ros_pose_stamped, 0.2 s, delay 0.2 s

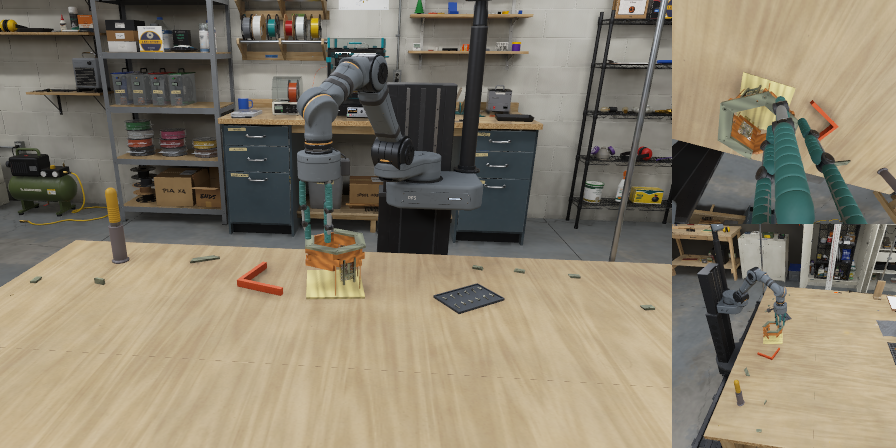R 543 -261 169, 0 2 -100, 93 -37 -1, 46. Base. Camera 1678 -116 595, -94 -9 -33, -10 100 0
pose: {position: {x: 0.5430, y: -0.2615, z: 0.1693}, orientation: {x: -0.828, y: -0.560, z: -0.007, w: 0.008}}
gripper: {position: 0.0463}
base: {forward: 0.0000, left: 0.0000, turn_left: 0.000}

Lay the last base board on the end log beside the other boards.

pose: {position: {x: 0.5426, y: -0.2604, z: 0.1849}, orientation: {x: -0.828, y: -0.560, z: -0.006, w: 0.009}}
